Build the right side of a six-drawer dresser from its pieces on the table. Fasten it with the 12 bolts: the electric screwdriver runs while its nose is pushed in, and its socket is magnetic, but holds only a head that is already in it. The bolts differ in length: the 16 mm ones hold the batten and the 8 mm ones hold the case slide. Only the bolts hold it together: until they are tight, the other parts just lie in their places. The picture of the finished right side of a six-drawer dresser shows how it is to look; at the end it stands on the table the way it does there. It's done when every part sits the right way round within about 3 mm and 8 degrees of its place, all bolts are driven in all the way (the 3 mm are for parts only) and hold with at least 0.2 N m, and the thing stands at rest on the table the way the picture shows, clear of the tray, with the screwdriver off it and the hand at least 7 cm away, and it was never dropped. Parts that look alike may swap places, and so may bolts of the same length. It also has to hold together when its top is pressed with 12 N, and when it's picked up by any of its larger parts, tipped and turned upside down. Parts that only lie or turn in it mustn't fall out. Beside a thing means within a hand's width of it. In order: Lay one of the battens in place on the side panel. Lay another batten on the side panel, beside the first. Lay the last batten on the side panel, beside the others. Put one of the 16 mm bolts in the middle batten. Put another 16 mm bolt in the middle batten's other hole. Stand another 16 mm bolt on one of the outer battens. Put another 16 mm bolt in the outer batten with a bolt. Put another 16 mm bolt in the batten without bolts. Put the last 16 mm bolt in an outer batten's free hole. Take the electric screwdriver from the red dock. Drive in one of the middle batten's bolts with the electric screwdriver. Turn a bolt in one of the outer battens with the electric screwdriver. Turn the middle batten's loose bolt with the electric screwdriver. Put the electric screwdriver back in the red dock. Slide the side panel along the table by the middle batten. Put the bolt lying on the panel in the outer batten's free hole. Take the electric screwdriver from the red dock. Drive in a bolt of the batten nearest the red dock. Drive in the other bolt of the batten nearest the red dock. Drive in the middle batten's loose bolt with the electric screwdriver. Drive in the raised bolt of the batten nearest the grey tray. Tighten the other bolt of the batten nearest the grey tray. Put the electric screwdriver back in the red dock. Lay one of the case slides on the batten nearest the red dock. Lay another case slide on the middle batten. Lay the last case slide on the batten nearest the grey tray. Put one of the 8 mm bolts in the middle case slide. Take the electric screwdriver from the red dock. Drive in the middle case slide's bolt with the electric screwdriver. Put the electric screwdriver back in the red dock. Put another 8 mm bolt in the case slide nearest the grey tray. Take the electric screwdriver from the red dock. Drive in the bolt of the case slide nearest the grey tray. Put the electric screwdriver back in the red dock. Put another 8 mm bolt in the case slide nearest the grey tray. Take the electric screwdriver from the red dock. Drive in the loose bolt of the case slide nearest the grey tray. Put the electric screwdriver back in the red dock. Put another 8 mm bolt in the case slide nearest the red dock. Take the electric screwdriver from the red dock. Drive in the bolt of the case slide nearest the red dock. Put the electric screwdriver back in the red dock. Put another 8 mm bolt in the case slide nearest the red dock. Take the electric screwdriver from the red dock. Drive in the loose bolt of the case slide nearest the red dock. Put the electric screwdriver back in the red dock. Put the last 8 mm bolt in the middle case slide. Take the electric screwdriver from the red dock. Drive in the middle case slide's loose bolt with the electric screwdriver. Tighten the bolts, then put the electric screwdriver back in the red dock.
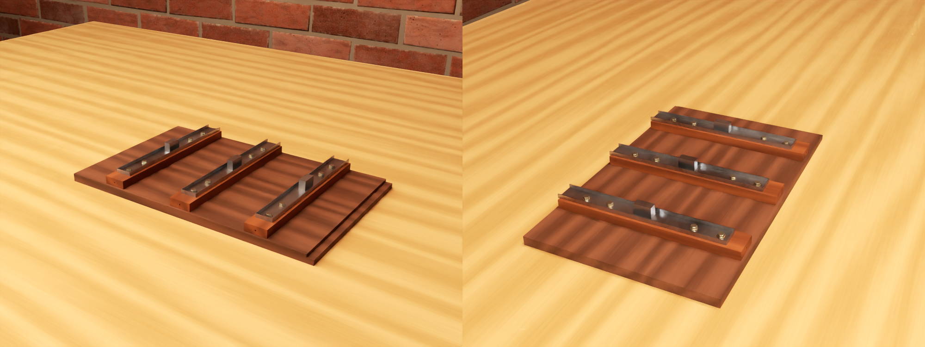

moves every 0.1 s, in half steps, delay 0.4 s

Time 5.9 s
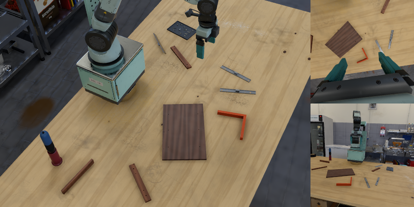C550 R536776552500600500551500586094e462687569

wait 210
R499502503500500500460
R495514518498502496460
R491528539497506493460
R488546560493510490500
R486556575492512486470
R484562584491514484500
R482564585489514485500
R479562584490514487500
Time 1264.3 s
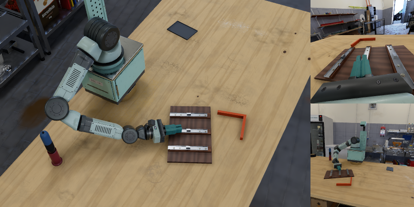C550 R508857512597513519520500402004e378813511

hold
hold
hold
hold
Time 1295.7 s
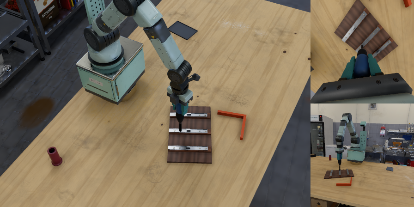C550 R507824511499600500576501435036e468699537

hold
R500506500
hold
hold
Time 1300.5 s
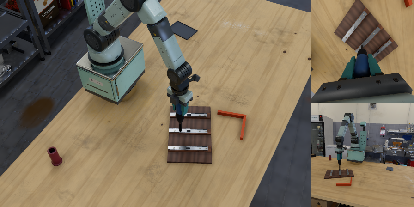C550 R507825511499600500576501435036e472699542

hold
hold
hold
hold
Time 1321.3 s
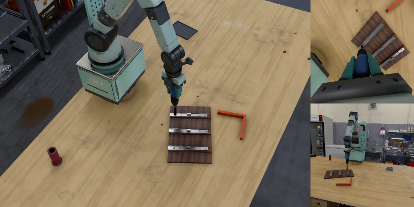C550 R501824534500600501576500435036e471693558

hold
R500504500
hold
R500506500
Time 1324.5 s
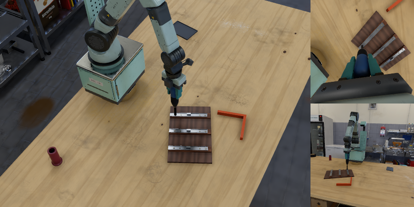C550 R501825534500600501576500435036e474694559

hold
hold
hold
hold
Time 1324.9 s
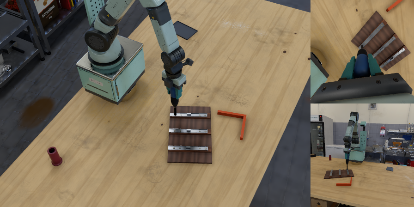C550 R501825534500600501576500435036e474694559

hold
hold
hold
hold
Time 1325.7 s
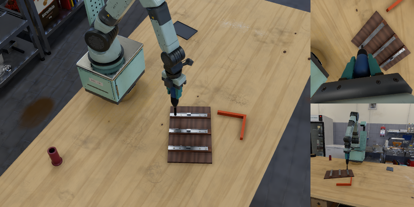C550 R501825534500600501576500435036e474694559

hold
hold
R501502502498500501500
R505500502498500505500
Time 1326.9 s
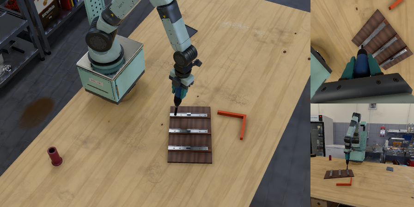C550 R507825534485599501575512435036e481698564

R522504499501500517500
R511494499
R504484500
R500476500
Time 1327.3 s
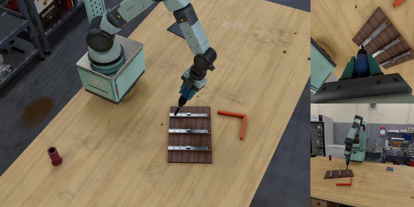C550 R514826534465594502571528435036e493708567

R498472501500500496500
R499466498499498489500
R518466496499498478500
R553472491499498465500
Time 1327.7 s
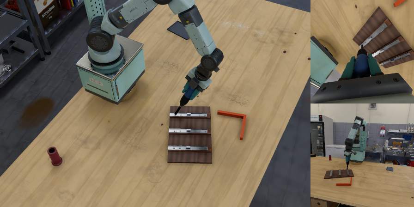C550 R516825534460592502570532436036e496712568

R576480489499500459500
R581488489499500459500
R568498491499502465500
R541512494499502478500
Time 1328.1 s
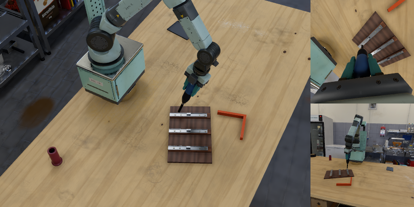C550 R519819533471596501573523436036e491706568

R516516497498500490500
hold
hold
hold
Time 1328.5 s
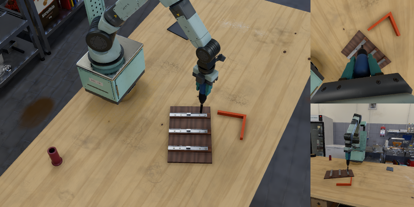C550 R533818531497600501576503435036e487703565

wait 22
R503500503
R506504508
R508508512
R507510510
R504508505
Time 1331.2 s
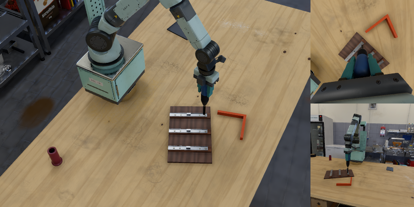C550 R534820531500600499577500436036e487703564

R503504501502500499500
hold
hold
hold
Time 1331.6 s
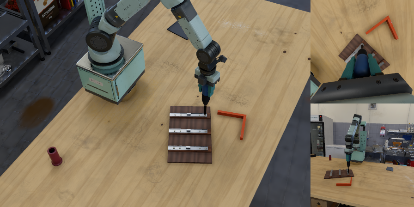C550 R536821533500600499577500436036e489704565

hold
hold
R498498501
hold
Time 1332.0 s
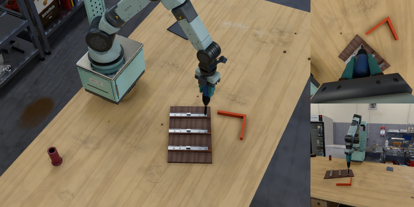C550 R536822533500600500577500436036e489705565

hold
hold
hold
hold
hold
R499498498
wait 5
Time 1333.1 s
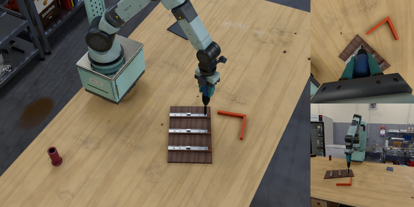C550 R536822533500600500577500436036e489705565

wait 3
R500502500
R500506500
R500508500
R500508500
R500508500
R500510500
hold
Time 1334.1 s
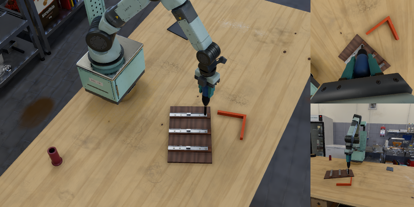C550 R536823533500600500577500436036e489705564

R500504500
hold
R500506500
hold
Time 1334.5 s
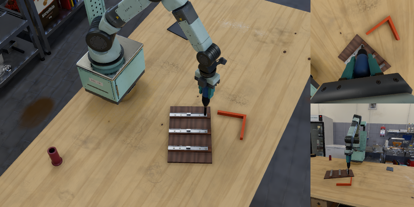C550 R536824533500600500577500436036e490706564

R500506500
hold
hold
R500506500
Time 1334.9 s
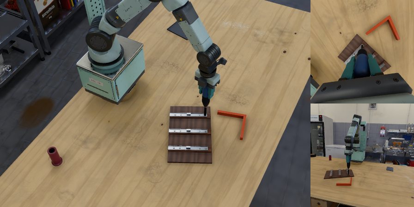C550 R536825532500600500577500436036e490706564

hold
hold
hold
hold
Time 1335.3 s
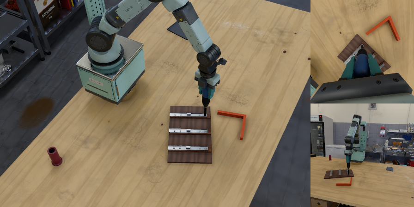C550 R536825532500600500577500436036e490706564

hold
Re507506510
hold
hold
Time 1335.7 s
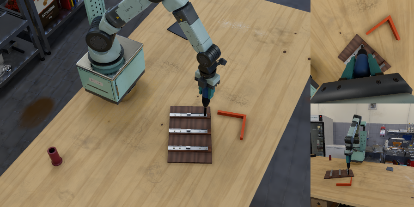C550 R536825532500600500577500436036e491706564

hold
hold
hold
hold
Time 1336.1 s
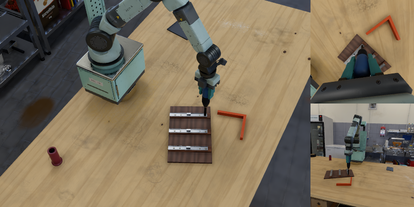C550 R536825532500600500577501436036e491707565

hold
hold
hold
hold
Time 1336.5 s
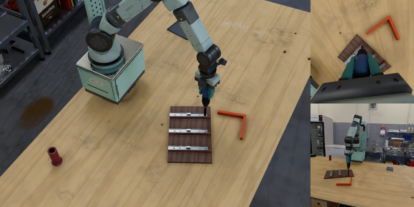C550 R536825532500600500577501436036e491707565

hold
hold
hold
hold
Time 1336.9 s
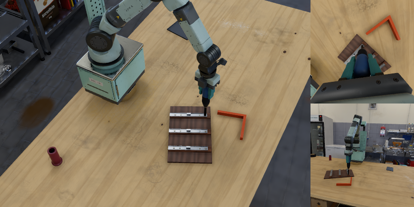C550 R536825532500600500577501436036e491707565

hold
hold
hold
hold
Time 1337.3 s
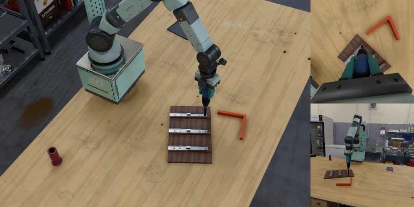C550 R536825532500600500577501436036e491707565

hold
hold
hold
hold
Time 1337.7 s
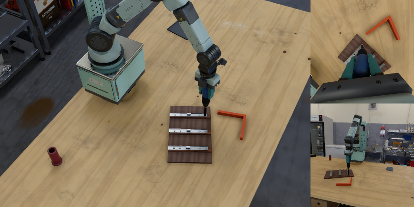C550 R536825532500600500577501436036e491707565

hold
hold
hold
hold
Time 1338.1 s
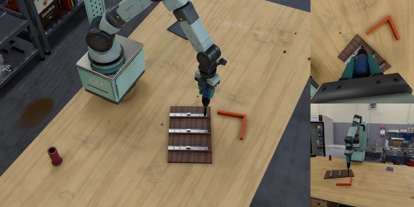C550 R536825532500600500576501436036e491707565

hold
hold
hold
R499504498502500499500
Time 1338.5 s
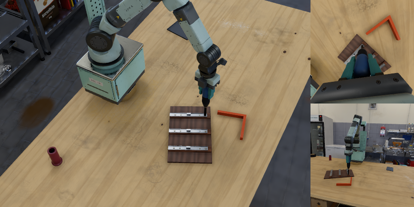C550 R536825532500600500576501436036e491707565

R499502494506500499500
R499500483514500498500
R501502473522500499500
R499504465528500498500
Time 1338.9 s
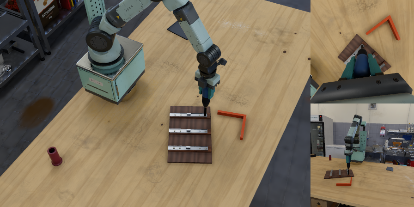C550 R536825532500600500576501436036e491707565

R499508463530500497500
R498510461531500497500
R499510465528500498500
R500512471524500500500
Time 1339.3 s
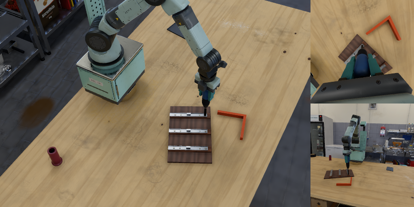C550 R536824529500600510577506436036e490708558

R500510476520500500500
R500502485513502499500
R499492494506502499500
R500480500500500500500
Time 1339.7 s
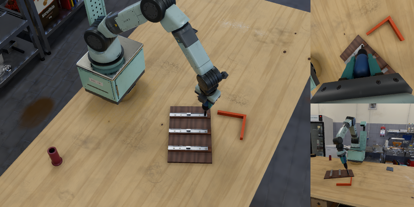C550 R535826521501595531577519439036e490714543

R501472502497500499500
R500468504491500500500
R499468503487500500500
R497474484474500501500
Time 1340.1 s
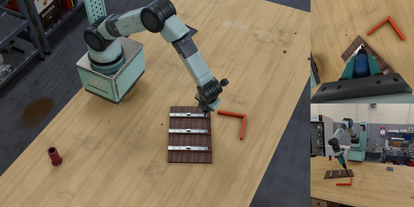C550 R535827518502592540576525440036e490718536

R493482461460502503500
R494486452455500503500
R493488455459498501500
R495498469474498501500
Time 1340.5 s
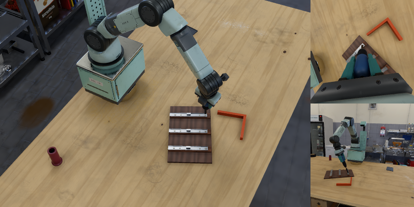C550 R535821519502594535577521439036e488713541

R497508484485500500500
R499512494
hold
hold
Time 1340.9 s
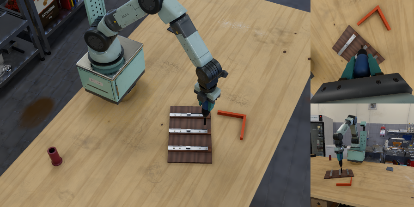C550 R534818510500600507576504436036e488708550

hold
hold
hold
hold
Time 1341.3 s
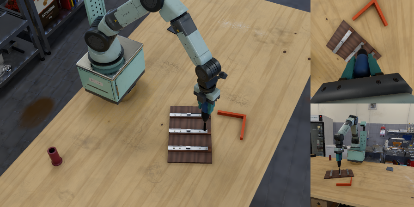C550 R533820508500600500576500435036e489709552

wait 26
R503502503
R505506506
R505510506
R504510505
hold
hold
R500498500
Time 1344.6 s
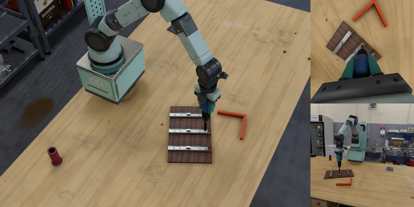C550 R534821509500600500576500435036e490709552

hold
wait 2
R500500500
R500504500
R500508500
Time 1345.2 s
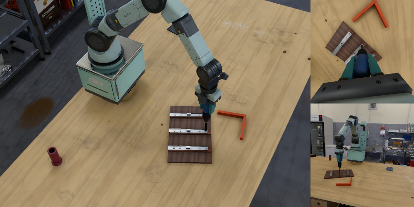C550 R535822510500600500576500435036e491710552

R499510498
R499510498
R500510500
hold
hold
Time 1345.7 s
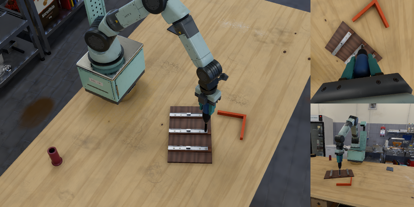C550 R535824510500600500576500435036e491711552

hold
hold
R500506500
hold
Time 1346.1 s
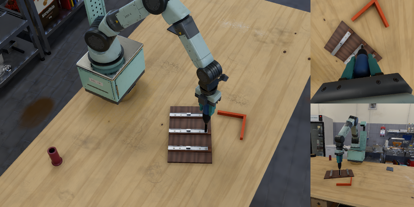C550 R535824509499600500576500435036e491711552

R500508500
hold
hold
R500506500
